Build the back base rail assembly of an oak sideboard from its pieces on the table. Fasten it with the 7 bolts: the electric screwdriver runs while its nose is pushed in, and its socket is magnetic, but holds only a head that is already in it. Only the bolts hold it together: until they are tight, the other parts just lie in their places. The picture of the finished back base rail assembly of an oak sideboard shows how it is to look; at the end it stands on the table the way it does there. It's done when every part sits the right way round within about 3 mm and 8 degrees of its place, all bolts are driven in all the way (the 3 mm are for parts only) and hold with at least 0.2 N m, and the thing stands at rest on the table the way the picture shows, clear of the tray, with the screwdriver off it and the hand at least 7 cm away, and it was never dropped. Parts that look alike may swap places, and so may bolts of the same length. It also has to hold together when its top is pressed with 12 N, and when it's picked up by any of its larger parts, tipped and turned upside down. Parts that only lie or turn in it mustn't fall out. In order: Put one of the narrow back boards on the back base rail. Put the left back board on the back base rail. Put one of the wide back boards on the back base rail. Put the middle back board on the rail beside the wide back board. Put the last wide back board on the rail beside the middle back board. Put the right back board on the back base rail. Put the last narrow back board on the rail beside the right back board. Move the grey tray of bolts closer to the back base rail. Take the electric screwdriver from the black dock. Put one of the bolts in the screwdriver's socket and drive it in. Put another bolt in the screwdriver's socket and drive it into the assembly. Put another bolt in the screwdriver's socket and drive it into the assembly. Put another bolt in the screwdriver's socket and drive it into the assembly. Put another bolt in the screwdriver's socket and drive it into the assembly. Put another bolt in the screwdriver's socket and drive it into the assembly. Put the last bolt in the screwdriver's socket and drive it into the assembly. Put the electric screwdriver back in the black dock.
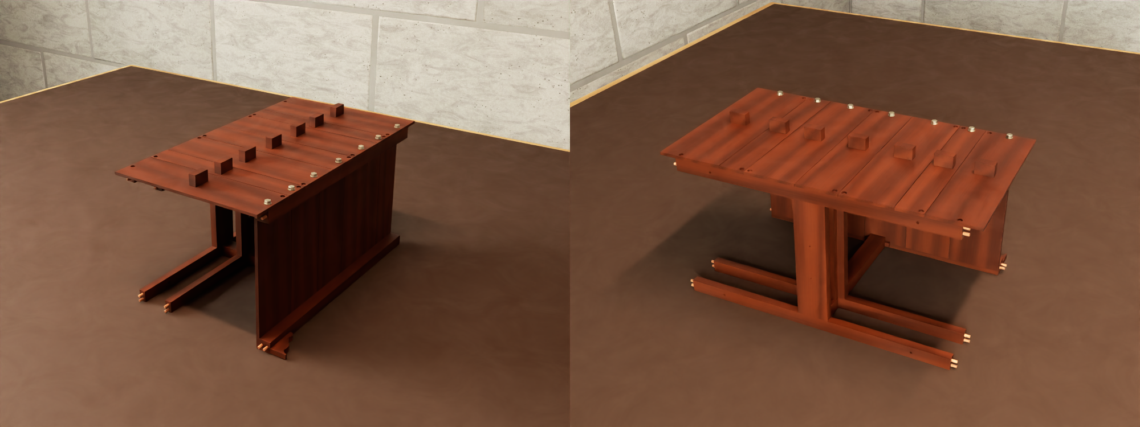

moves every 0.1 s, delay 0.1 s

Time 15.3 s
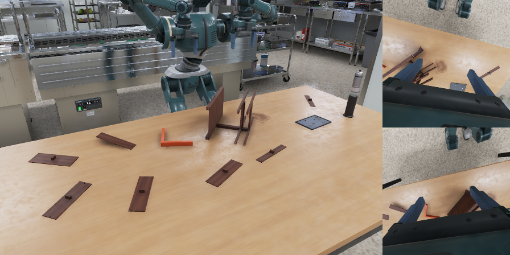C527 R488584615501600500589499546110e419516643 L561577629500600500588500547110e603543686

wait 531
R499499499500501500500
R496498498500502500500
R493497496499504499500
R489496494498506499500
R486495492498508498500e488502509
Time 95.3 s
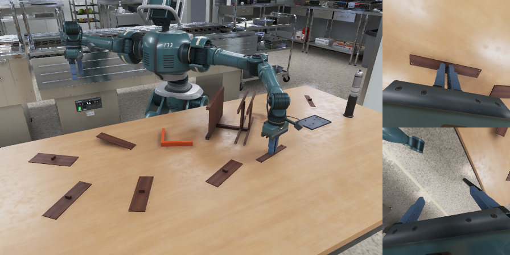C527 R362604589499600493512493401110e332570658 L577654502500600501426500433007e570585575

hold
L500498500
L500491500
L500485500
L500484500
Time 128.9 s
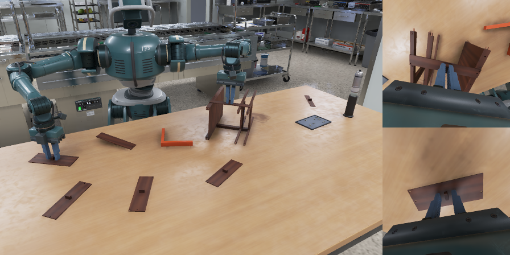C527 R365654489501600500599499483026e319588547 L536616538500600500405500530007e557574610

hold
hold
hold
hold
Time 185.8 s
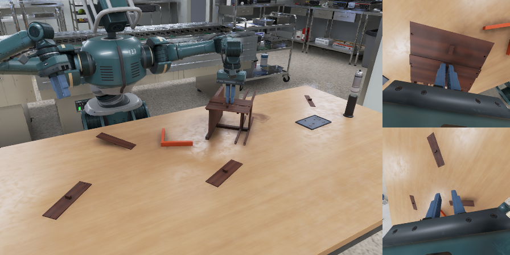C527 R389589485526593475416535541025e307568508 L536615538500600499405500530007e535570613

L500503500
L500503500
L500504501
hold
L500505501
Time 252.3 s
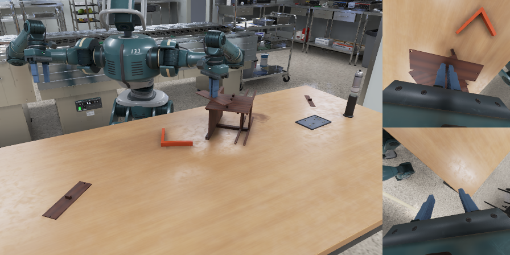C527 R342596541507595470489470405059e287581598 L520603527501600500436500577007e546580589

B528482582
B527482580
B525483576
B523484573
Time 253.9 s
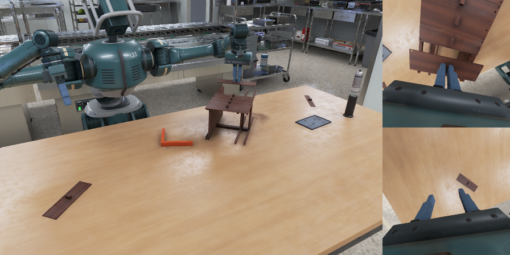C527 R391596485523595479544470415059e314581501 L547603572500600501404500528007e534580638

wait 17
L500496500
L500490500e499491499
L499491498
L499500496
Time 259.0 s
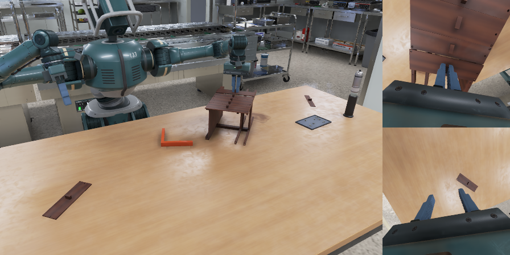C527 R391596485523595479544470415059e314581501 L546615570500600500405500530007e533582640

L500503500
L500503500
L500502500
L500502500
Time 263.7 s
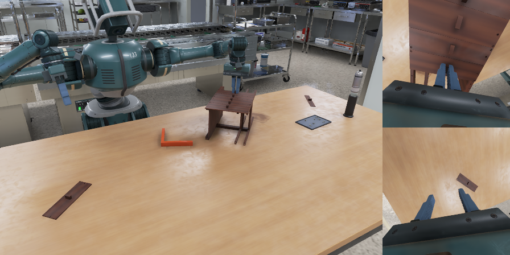C527 R391596485523595479544470415059e314581501 L546616570500600500405500530007e533582640

hold
hold
R500500500500500500467
R500498498500501500500 L500494500
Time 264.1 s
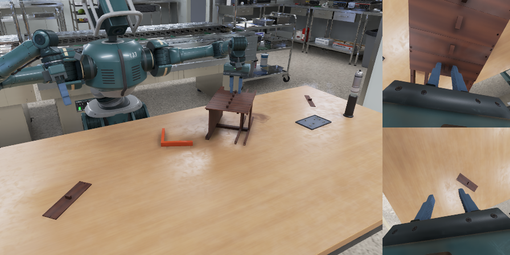C527 R391596485523595479544470415059e314581501 L546616570500600500405500530026e533582640

R501495495501502500500 L500486500
R503501486503506500500 L497481499499500500500e500492497
R504512477505509501500 L493481497498500500500
R505523469506513502500 L483479491495500499500
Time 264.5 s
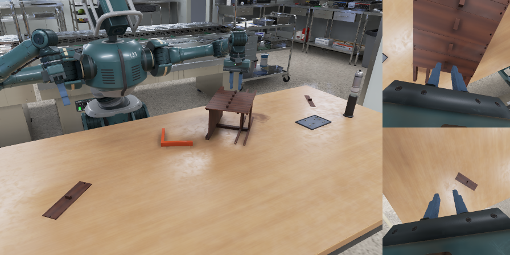C527 R392596481522596480539473412027e315581500 L545610569500600499405501530026e533580640

R506530464507515502500 L472478484491500498500
R507533463507516502500 L464477480487501498500
R507535463506516502500 L461478479486501498500
R507536463505516502500 L459480478486500498500
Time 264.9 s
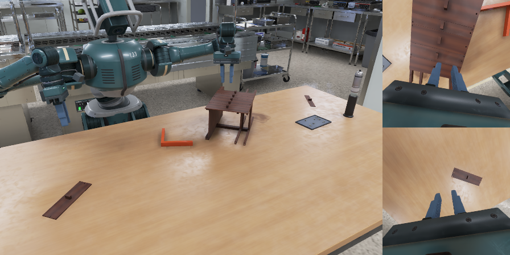C527 R394608466515598487519484403026e320584496 L533601563503599485405508530026e533578639

R507537462505516503500 L457481477485500498500
R507538462505516503500 L458483477485500498500
R507538463505516503500 L461484479486500499500e500489493
R506538464505515503500 L469487483490500499500
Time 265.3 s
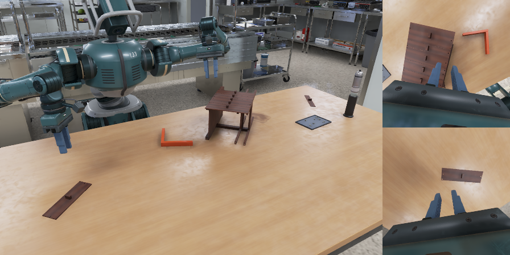C527 R397624450508599492497492400026e329589492 L515593553507593465405518527026e534576637

R506538465504515503500 L477490488492501499500
R505539468503514503500 L488495493
R505538472503513503500 L496498498
R503532480502509502500
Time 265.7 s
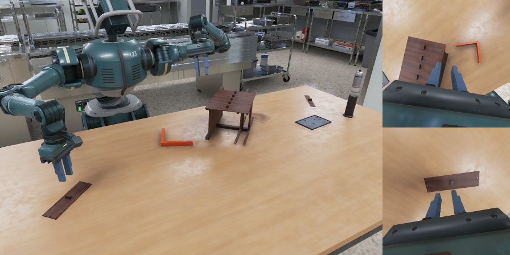C527 R400640437502600498476499403026e342593489 L507589549508589456406521526026e534572634

R502524490500505502500
R501513496499503501500
R501505499
hold
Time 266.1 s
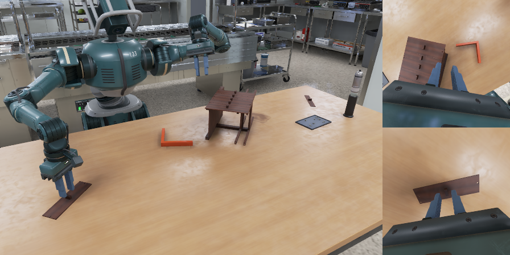C527 R400649433500600499469499405026e349597488 L507589549508590456406521526026e534572634

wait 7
R500502500
R500507499
R500511499
R501511500
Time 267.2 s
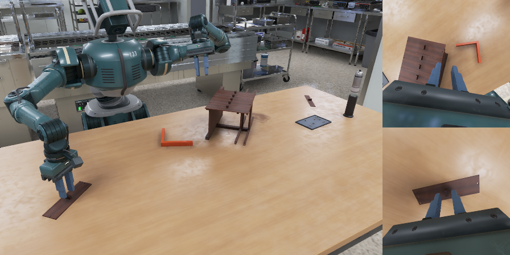C527 R400650432500600499469499405026e349597488 L507589549508590456406521526026e534572634

R500509500
hold
R500501500
R500500500500500500474
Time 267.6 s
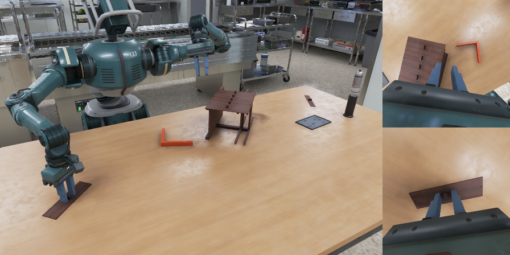C527 R400654432500600499469499405026e349599488 L507589549508590456406521526026e534572634

R500500500
hold
hold
hold
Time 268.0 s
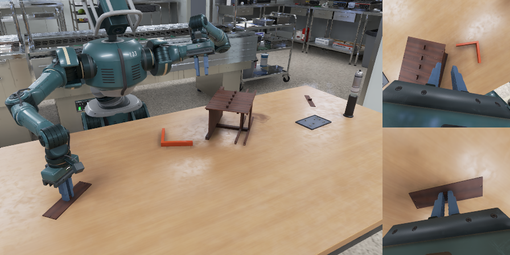C527 R401654432500600499469499405007e349599488 L507589549508590456406521526026e534572634

hold
hold
R500494500
R500486500
R500483500
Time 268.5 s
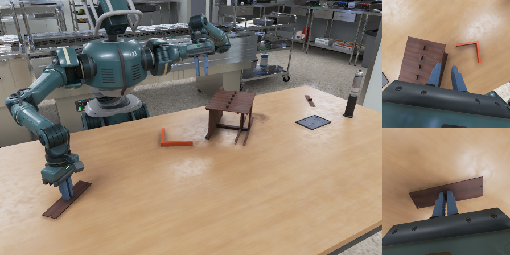C527 R401652432500600499469499405006e349598488 L507589549508590456406521526026e534572634

R500485500
R500490500
hold
hold
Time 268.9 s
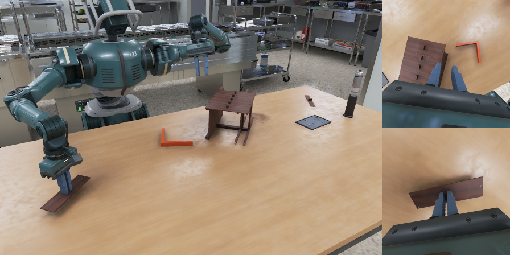C527 R401647432500600499469499405006e349596487 L507589549508590456406521526026e534572634

hold
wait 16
R501495503500498500500
R502486507500496500500
R505478517500491500500
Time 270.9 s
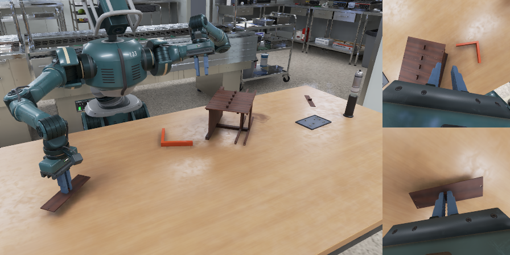C527 R401646433500600499470499405006e349596487 L507589549508590456406521526026e534572634

R508473531500484500500
R509473541500478500500
R510474546501475500500
R511476548501475500500
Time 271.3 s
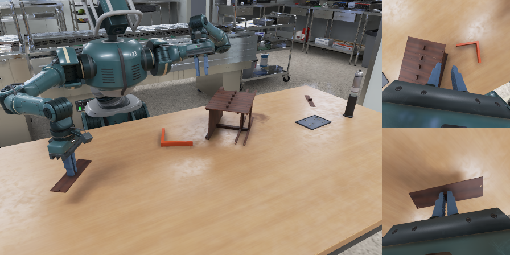C527 R404636444500600498491498400006e343592488 L507589549508590456406521526026e534572634

R512477549501475500500
R512477549501474500500e496490501
R513479548501473500500e499483500 Le499500501
R513480549501474500500
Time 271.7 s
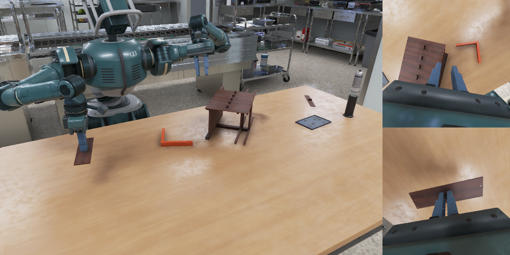C527 R408626464501600498528498404006e339589489 L507589549508590456406521526026e534571634

R513480550501474501500e504480500
R513477550501473500500e507475500 Le499499500
R512478550501473500500e509474500
R512477549501473500500
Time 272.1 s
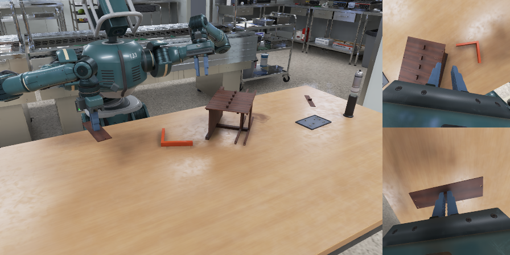C527 R413617485501600499562499421006e340581489 L507589549508590456406521526026e533573634

R512478549500474500500e517480500
R512479547500475500500e517475502
R511479546501476500500
R509482539501479500500
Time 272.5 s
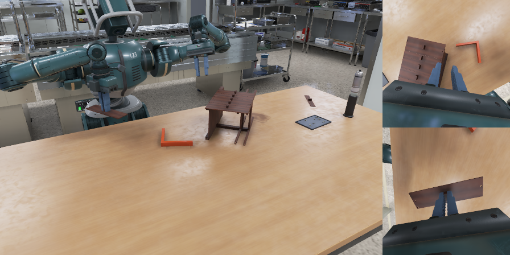C527 R418608505501600499586498449006e346571489 L507590549508590456406521526026e533572634

R507489526501485500500
R504493515500492500500
R502497506500497500500
R501499501
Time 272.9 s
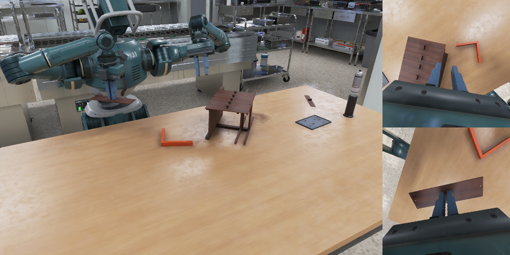C527 R421603517501600499596499470006e353566490 L507589549508590456406521526026e533572634

hold
hold
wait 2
B500502500
B500505500
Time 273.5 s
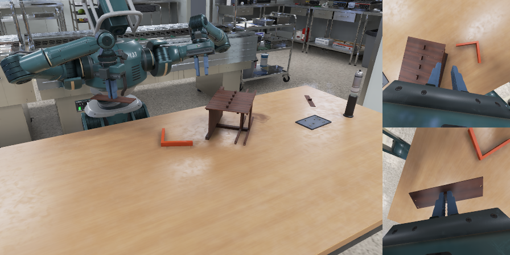C527 R421602518501600499596499471006e354566490 L507589549508590456406521526026e533572634

B500508500
B500510500
B500511500
B500514500
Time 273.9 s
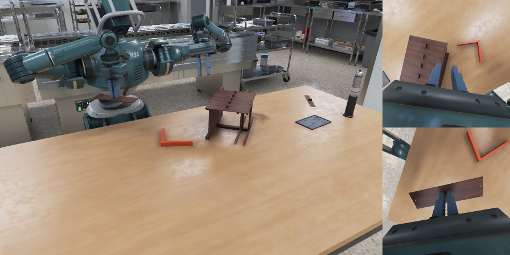C527 R424602519501600499596499471006e356566491 L510589550508590456406521526026e536572636

B500517500
B500519499
B500521499
B500523500
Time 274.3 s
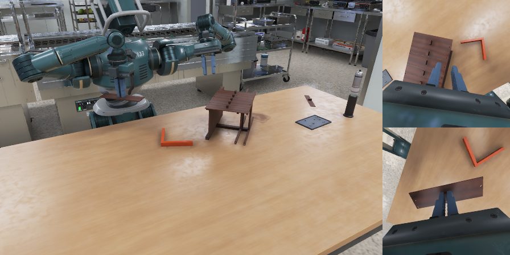C527 R430602522501600499596499471006e362566494 L516589553508590456406521526026e542572639

B501525500
B501527500
B500529500
B500531500
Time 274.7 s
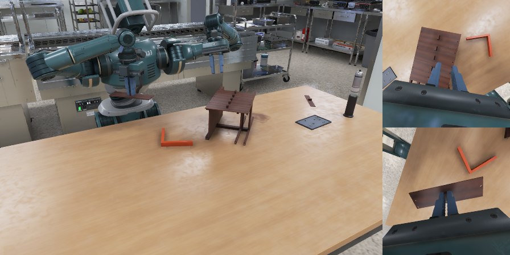C527 R439602527501600499596499471006e371566499 L525589558508590456406521526026e551572643

B500532499
B500533499
B500535500
B500537500
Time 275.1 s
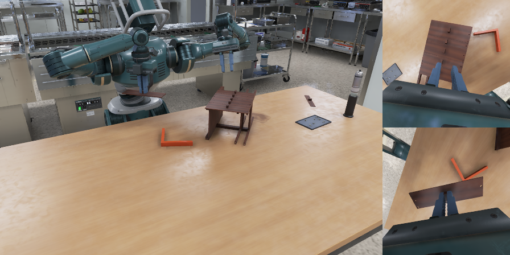C527 R450602533501600500596499470006e383566506 L536589564508590456406521526026e563572650

B501538500
B501539499
B500539499
B500539499
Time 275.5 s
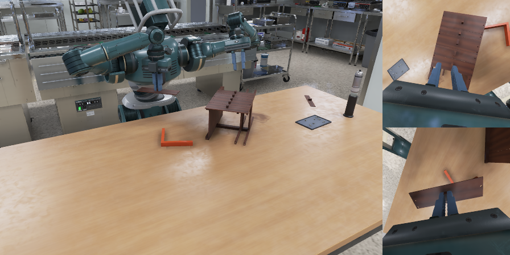C527 R465602541501600499596499470006e397566513 L551589572508590456406521526026e577572657

B500541500
B501541500
B500541500
B500541499
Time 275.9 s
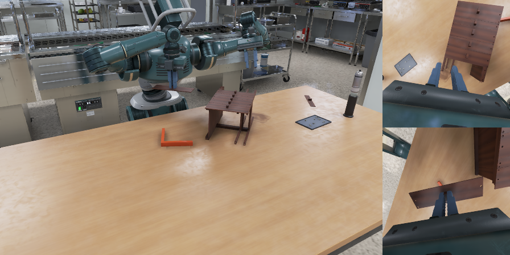C527 R480602549501600499595499470006e412566521 L566589580508590456406521526026e592572665

B500541499
B501542499
R500500500 B501542500
B500541500
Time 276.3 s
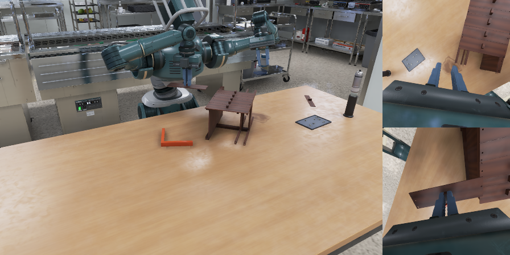C527 R495602557501600499595499470006e427566530 L581589587508590456406521527026e607572673

B500540500
B500540499
B501539499
B500538500
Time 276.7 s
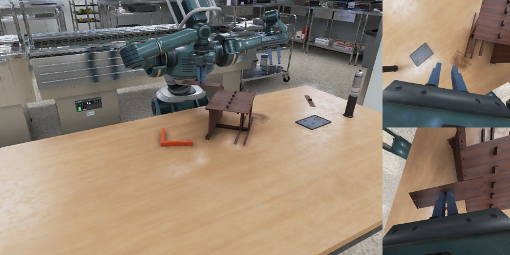C527 R510602565501600499595499470006e442566538 L596589595508590456406521527026e623572681

B500536500
B500535500
B501534499
B501532499
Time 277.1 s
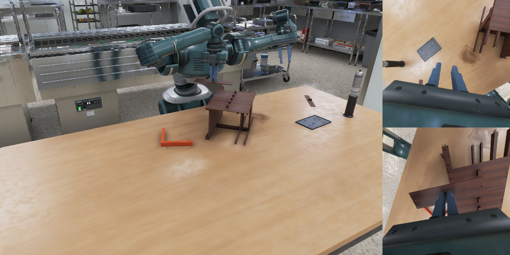C527 R523602573501600499595499470006e455566545 L610589603507590456406521527026e636572688

B500530500
B500528500
B500527500
B500526500
